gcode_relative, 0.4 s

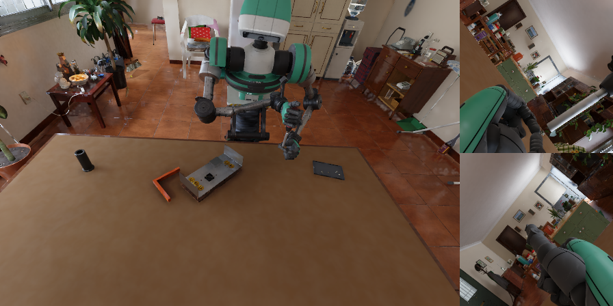R 483 161 1101, 62 78 9, 77 -63 12, 0, tips 66 94 80, 21 36 68, 5 32 58, -11 29 54, -27 36 67. L 452 105 903, 45 -87 19, -87 -48 -10, 0, tips 17 -39 106, 19 -52 108, 7 -43 70, -10 -41 62, -21 -40 56. Base. Camera 1157 -175 1515, -74 5 -68, 1 100 7

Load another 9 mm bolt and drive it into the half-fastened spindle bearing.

G4 P0
